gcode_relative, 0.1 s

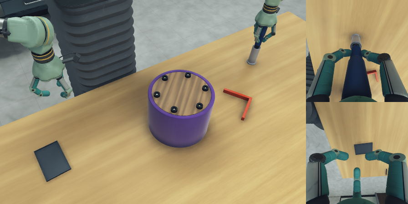R 429 -286 288, 0 -1 -100, 82 -58 0, 44, tips 0 -30 133, 26 15 133, -26 15 132. L 446 669 151, 2 0 -100, 71 70 1, 22, tips 0 19 147, 19 -12 147, -13 -7 146. Base. Camera 1130 -340 973, -56 34 -76, 51 86 0

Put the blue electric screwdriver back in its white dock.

T2 G91 G1 X-0.2 Y-0.4 Z-1.3 A0.0 B0.0 C0.0 S6.8
